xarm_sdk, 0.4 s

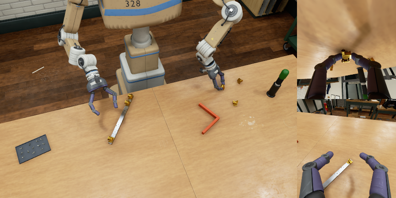R 497 -300 186, 87 16 -47, 18 -98 0, 69, tips 0 -43 146, 0 43 146. L 411 360 18, 39 45 -80, -70 71 6, 19, tips 0 18 145, 0 -17 146. Base. Camera 1153 -308 1131, -56 17 -81, 29 96 1
right.set_servo_cartesian([496.7, -300.3, 186.2, -179.7, -61.9, 9.8])
right.set_gripper_position(468)
right.move_thumb(0.0, -43.1, 146.0)
right.move_index(0.0, 43.0, 146.3)
left.set_servo_cartesian([410.6, 360.3, 18.4, 175.7, 36.3, -137.6])
left.set_gripper_position(127)
left.move_thumb(0.0, 18.2, 145.1)
left.move_index(0.0, -17.3, 145.6)
base.move(0.0, 0.0, 0.0)

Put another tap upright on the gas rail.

right.set_servo_cartesian([496.9, -300.0, 186.2, -179.9, -61.9, 10.0])
right.set_gripper_position(471)
right.move_thumb(0.0, -43.2, 146.0)
right.move_index(0.0, 43.3, 146.3)
left.set_servo_cartesian([411.3, 346.8, 32.4, 179.4, 34.9, -134.0])
left.set_gripper_position(28)
left.move_thumb(0.0, 9.5, 142.6)
left.move_index(0.0, -3.3, 140.5)
